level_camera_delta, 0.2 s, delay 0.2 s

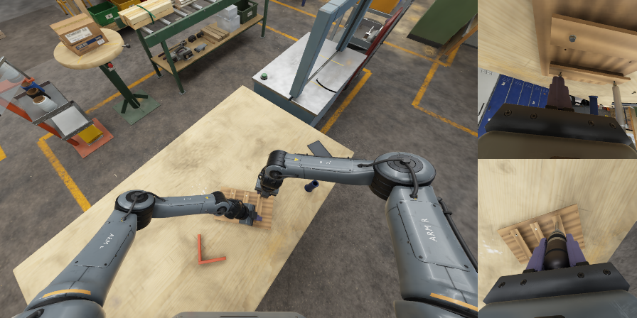R 120 760 191, -1 100 0, 95 1 -30, 35. L 103 872 83, 64 76 -12, 19 0 98, 0. Base. Head 0 64. Camera 929, 0 90 44, 100 0 0

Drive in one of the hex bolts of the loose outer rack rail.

R500504499500500500465 L498507498500500501500 B500500500 E501500
